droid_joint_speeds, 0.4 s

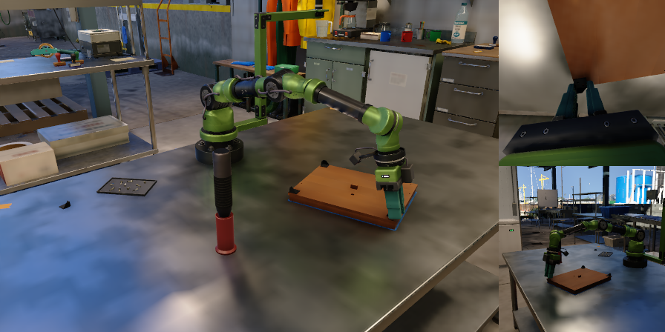R joints 0 70 13 33 -31 76 -33, 657 55 47, 23 7 -97, -31 95 -1, 21. Camera 1079 -730 534, -71 57 -40, 63 78 -2

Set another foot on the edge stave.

[-0.01, 0.03, -0.01, -0.05, -0.01, 0.04, -0.02, 1.00]
